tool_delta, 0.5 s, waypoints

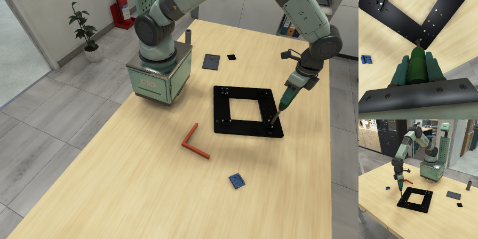R 401 523 504, -1 100 1, 78 0 63, 34. Camera 743, -1 79 61, 100 1 0

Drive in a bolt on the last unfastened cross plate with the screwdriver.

R488509512500499499466
